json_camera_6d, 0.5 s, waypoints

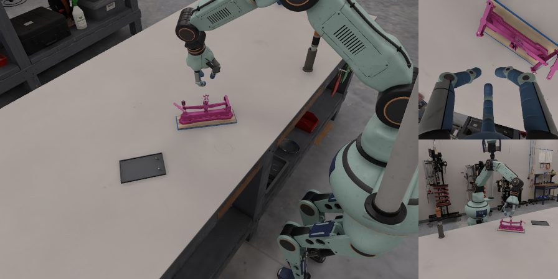R -13 -228 1154, 18 44 88, -97 25 7, 30, tips 0 -23 146, 20 11 146, -20 11 147. Base. Camera 836, -1 -69 -73
{"arm": {"position": [-0.013, -0.228, 1.154], "rotation": [0.183, 0.862, -0.472, -0.967, 0.246, 0.074], "gripper": 0.030, "thumb": [0.000, -0.023, 0.146], "index": [0.020, 0.011, 0.146], "middle": [-0.020, 0.011, 0.147]}, "base": [0.000, 0.000, 0.000]}

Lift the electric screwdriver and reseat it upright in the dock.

{"arm": {"position": [-0.098, -0.174, 1.145], "rotation": [-0.351, 0.679, -0.645, -0.936, -0.250, 0.246], "gripper": 0.030, "thumb": [0.000, -0.023, 0.146], "index": [0.020, 0.012, 0.146], "middle": [-0.020, 0.012, 0.146]}, "base": [0.000, 0.000, 0.000]}
